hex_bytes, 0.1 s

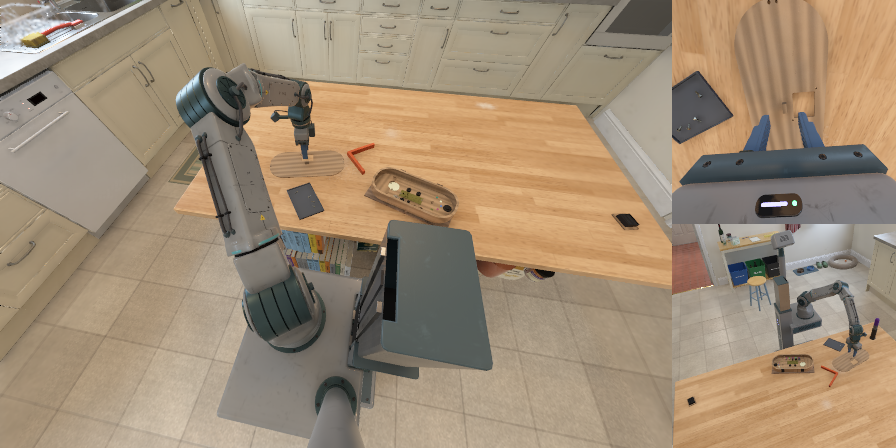R -120 598 707, 0 100 0, -4 0 100, 40. Base. Head -80 58. Camera 668, 0 85 53, 100 0 0

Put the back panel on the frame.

8018078858008007F1CDA800800800800800
